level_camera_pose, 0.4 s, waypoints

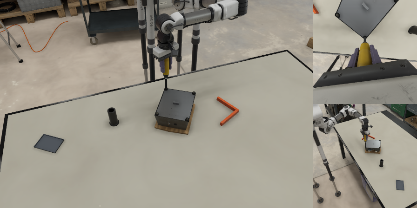R 18 730 943, 0 100 0, -80 0 -60, 30. Base. Camera 954, -3 72 70, 100 4 0
R504682486500600500420500440030 B500500500

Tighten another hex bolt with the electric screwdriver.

R504683486500600500420500440020
